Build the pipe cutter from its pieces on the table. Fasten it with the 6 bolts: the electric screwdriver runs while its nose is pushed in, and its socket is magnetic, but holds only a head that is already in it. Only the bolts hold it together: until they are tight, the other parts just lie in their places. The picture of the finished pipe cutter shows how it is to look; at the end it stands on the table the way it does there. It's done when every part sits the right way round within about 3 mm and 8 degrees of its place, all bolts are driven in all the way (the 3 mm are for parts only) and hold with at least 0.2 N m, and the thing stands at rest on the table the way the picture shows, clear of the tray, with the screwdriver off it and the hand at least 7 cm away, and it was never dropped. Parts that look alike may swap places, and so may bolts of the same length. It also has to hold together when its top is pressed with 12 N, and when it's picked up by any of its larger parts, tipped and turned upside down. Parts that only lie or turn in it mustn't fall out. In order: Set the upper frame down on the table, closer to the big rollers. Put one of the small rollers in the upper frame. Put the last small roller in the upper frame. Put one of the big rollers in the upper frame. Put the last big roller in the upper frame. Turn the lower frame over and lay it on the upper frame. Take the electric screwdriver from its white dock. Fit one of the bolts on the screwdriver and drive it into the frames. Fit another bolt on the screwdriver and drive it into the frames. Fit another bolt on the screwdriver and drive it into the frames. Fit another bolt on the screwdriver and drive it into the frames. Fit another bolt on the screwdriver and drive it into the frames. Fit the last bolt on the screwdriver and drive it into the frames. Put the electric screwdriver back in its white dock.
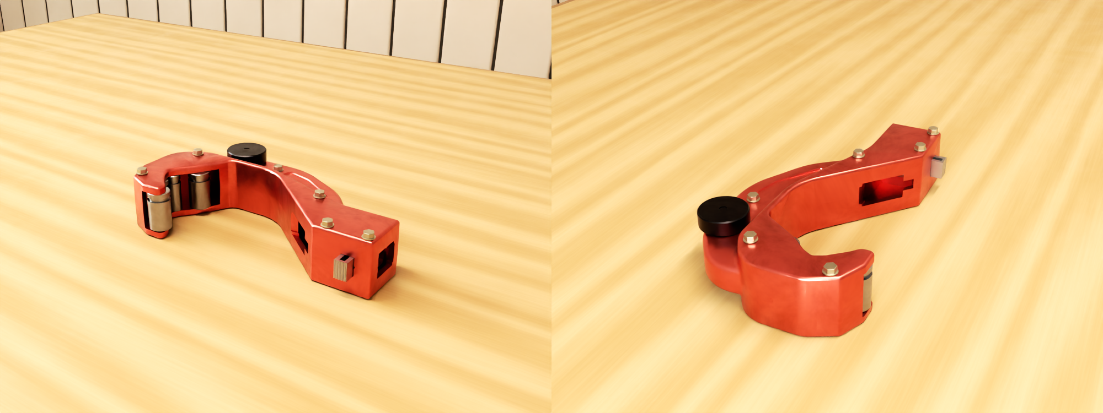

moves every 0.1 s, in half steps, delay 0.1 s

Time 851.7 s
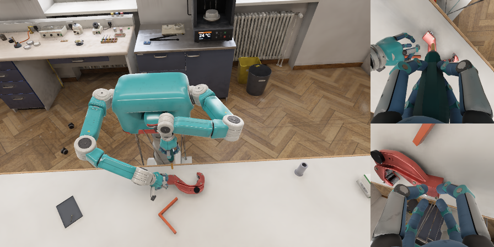C549 R460771381538588527434505575024t500481623i519500623m500519623r482500623e376703395 L475722398499600500501500600023t500519622i518500623m500482622r481500622e545683405

R412502474517556523500i502500500 L536474473499458499500i473503483m501526484r527503484
R414504473515558525500t500498500i503500500m500503500r497500500 L549478461500446500500i473503483m501526484r527503484
R414504473515558525500t500498500 L560480455500440500500i473503483m501526484r527503484
R414502473514558523500t500497500i503500500m500503500r497500500 L563482455499440499500i473503483m501526484r527503484
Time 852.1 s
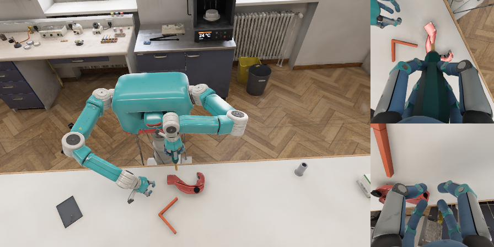C549 R441772375532592523473485595029t500479623i521500623m500521623r479500623e364697396 L482717392499600500472500596023t500519622i518500623m500482622r481500622e551680408

R411502473512558522500r498500500 L559484456499442499500i473503483m501526484r527503484e532488524
R411502473511560521500t500497500i503500500m500503500r497500500 L553486459499446499500i473503483m501526484r527503484
R412502472511560521500i502500500r498500500e467474513 L542484468499458499500i473503483m501526484r527503484
R412502472510560522500t500497500i503500500m500503500r497500500 L530486482499472499500i473503483m501526484r527503484e513494512
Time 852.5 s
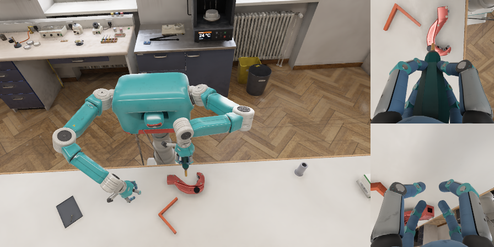C549 R421774369526595519520475595035t500476623i524500623m500524623r476500623e354693398 L495714382500600499434501575023t500519622i518500623m500482622r481500622e558678413

R414504473508560521500i502500500m500502500r498500500e472482513 L515490492497486500500i473503483m501526484r527503484
R411508476508560518500t500498500i503500500m500503500r497500500 Li473503483m501526484r527503484
R412496469505560518500i502500500m500502500r498500500 L499490501i473503483m501526484r527503484
R411500476505562518500t500498500i503500500m500503500r497500500 L500496506500500500500i473503483r527503483
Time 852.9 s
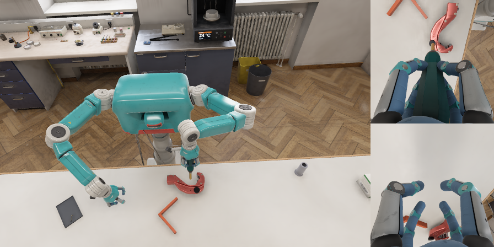C549 R402775362520597515563476574040t500473623i527500623m500527623r473500623e347688401 L499713379500600498424501565023t500519622i518500623m500482622r481500623e560677414

R412500474504562517500t500498500i502500500m500502500r498500500 Li473503483r527503483
R412504474505562515500t500497500i502500500m500502500r498500500 L499496501i473503483r527503483
R411504473504562514500i502500500r498500500 Li473503483r527503483
R411504473502562515500t500497500i503500500m500503500r497500500 Li473503483r527503483
